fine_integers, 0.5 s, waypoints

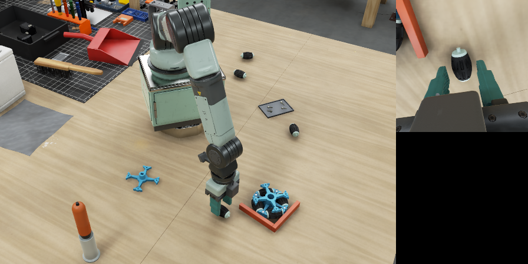R 453 5 42, 0 0 -100, 54 -84 0, 44. Camera 1254 -290 1082, -72 20 -66, 27 96 0
45337,474,4224,-30127,-8900,39,4401

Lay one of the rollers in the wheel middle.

45315,610,2377,-30138,-8689,-8,2678
